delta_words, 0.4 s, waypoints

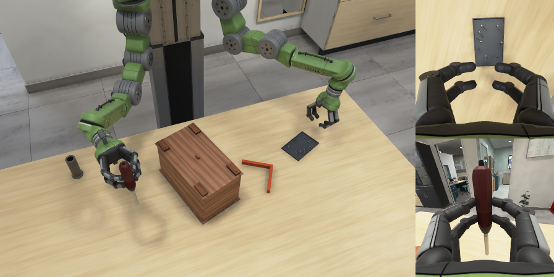R -225 843 571, 57 -1 -82, -82 5 -57, 23, tips 19 -21 144, 18 18 144, -18 19 144, -18 -20 144. L 476 1106 1032, -19 97 -16, -63 1 78, 29, tips 18 23 130, 18 -22 130, -18 -22 130, -18 22 130. Base. Camera 1988, 0 76 65, 100 0 0

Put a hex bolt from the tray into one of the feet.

R up 1 tipaway 0 close 15t500519492i500471485m501470485r500530485 L left 6 down 18 away 2 tipaway 1 ccw 30 tipright 1 close 14t500494498i500508498m500508498r500493498 B500500500
